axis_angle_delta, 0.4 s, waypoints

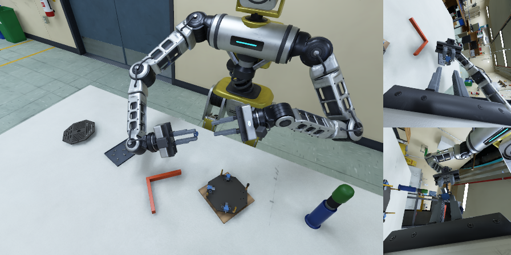R 419 -42 190, -41 85 32, -36 -47 81, 14. L 363 17 204, 40 -85 -34, -34 -49 81, 27. Base. Camera 842 157 658, -66 -32 -68, -47 88 4

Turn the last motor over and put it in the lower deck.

right position: -0.5 1.5 0.6; rotation: 0.17 0.98 0.14 1.7; gripper: 0.0
left position: 0.2 -0.7 -0.3; rotation: -0.70 0.41 0.58 0.3
base: 0.0 0.0 0.0
